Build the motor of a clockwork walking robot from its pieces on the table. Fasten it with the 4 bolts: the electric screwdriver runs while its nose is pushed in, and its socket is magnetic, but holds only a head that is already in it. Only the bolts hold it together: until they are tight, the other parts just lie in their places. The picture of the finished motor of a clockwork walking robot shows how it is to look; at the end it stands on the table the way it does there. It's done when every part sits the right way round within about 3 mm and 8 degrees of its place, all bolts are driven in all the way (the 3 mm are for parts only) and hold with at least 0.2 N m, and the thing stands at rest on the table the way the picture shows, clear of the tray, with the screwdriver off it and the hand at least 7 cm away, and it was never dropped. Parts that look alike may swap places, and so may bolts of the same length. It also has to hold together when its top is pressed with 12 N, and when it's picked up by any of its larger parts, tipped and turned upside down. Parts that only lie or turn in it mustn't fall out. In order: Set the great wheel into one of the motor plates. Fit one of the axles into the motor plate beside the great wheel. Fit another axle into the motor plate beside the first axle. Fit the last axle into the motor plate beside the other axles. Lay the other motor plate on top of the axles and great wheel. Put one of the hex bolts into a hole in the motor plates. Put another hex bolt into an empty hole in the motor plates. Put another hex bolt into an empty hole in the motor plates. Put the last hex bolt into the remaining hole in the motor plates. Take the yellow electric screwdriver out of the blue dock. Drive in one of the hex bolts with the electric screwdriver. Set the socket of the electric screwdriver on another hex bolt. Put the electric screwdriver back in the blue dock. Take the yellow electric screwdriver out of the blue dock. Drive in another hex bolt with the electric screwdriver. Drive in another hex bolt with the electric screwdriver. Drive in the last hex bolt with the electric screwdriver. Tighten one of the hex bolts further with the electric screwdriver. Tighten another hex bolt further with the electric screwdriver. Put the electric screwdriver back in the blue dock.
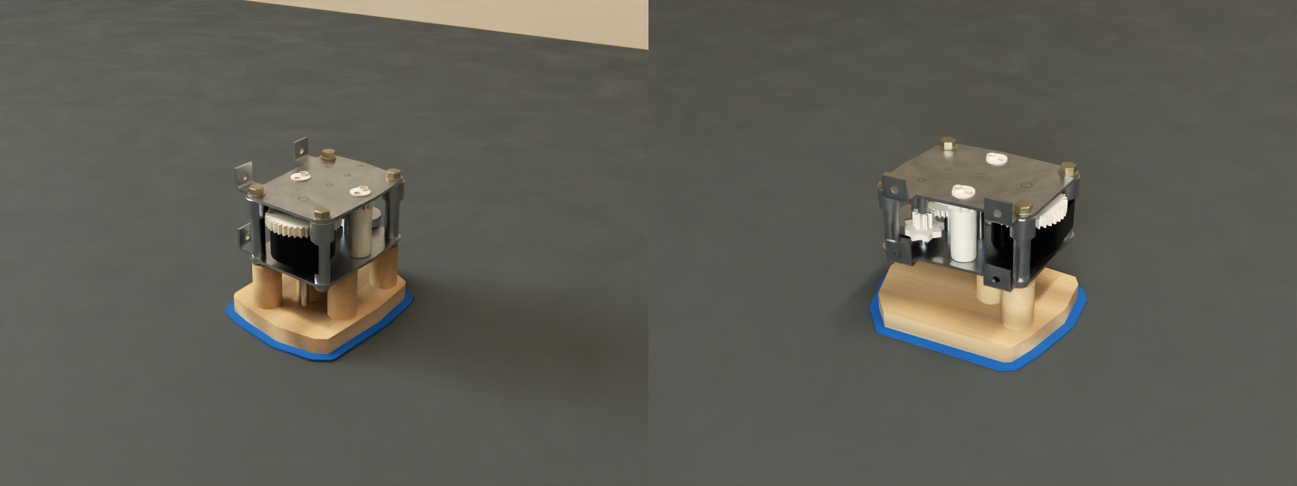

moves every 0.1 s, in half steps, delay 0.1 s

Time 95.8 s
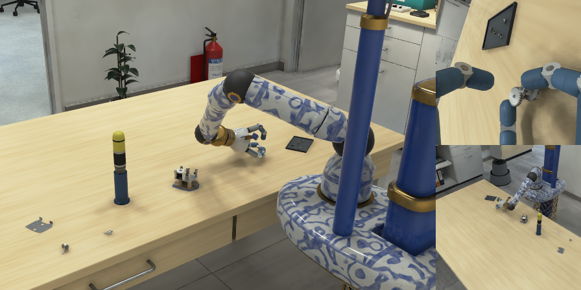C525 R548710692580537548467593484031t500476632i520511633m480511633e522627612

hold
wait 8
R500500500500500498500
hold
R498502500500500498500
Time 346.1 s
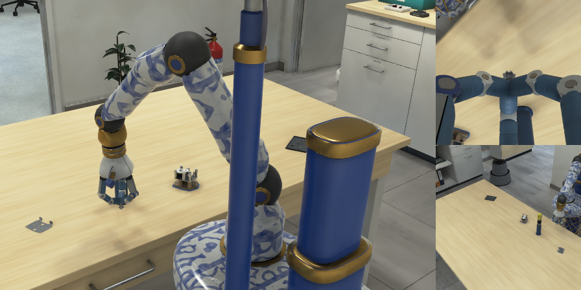C525 R444695568506600504416503555000t500494633i507504633m495503634e489581527

R532500521500534502500
R530500523502534500500
R530500523502532500500
R530500523500532502500
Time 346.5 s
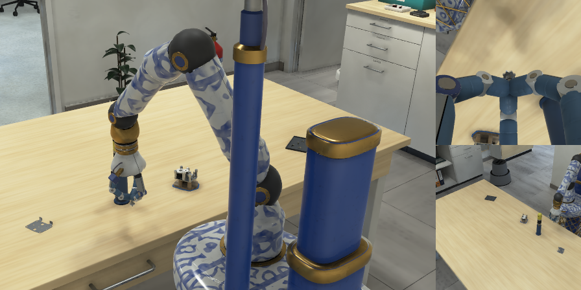C525 R450695573505600503433501574000t500494633i506504633m495503634e492579529

R530498523500534502500
R530500523502534500500
R528500523502532500500
R527500524500532502500e500502502
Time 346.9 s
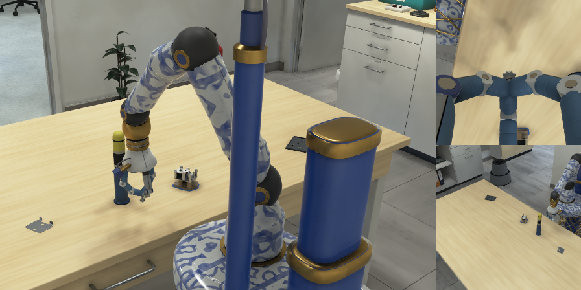C525 R457695578504600502453500588000t500494633i506504633m495503634e493579530

R525500526500534502500
R523500528502534500500
R523498528502532500500
R525498528500532500500
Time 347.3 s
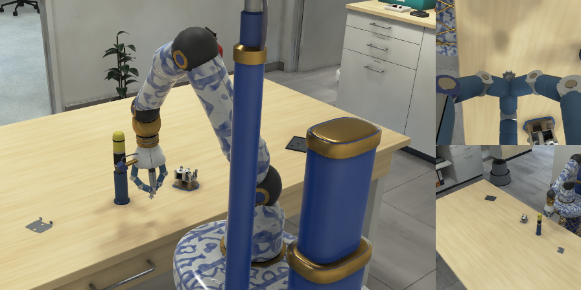C525 R462695584504600501476499597000t500494633i506504633m495503634e493579531

R523500528500532502500
R522500531500532502500
R520500531500534500500
R520500531500534500500
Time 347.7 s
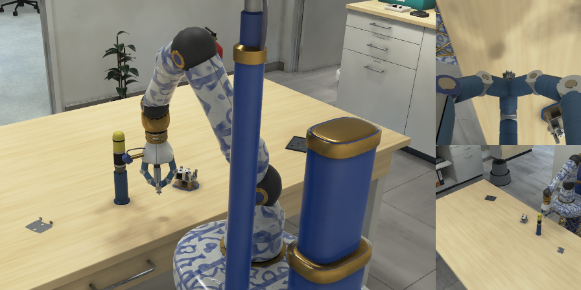C525 R467695590503600500500500600000t500494633i506504633m495503634e492580534

R518500531502532500500
R517498533502532502500
R517498533500534502500
R517500534500534500500
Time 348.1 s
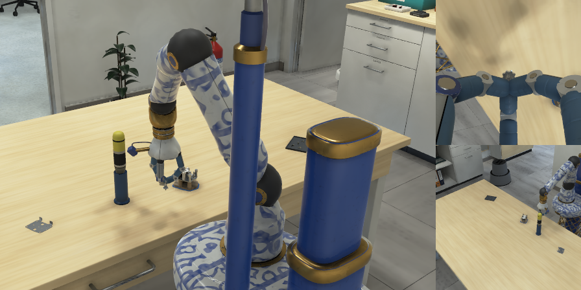C525 R471695597502600500525499597000t500494633i506504633m495503634e490582536

R517500534500532500500
R515500532500532500500
R515500532500532502500
R515500534500532502500
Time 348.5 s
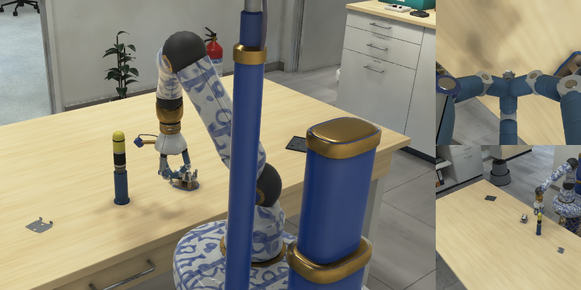C525 R475695604502600499549500587000t500494633i506504633m495503634e486584540

R515500534500534500500e480516518
R515500534500534500500
R515500534500532500500
R517498536500532500500
